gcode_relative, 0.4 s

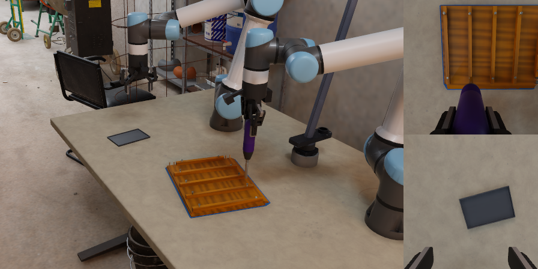R 441 -509 960, 0 0 -100, 99 -17 0, 84. L 333 54 1000, 0 -1 -100, -27 -96 1, 36. Camera 1157 989 1547, -51 -75 -43, -83 55 4

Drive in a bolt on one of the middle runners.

T2 G91 G1 X-2.2 Y2.3 Z-5.1 A0.0 B0.0 C0.0 S26.2
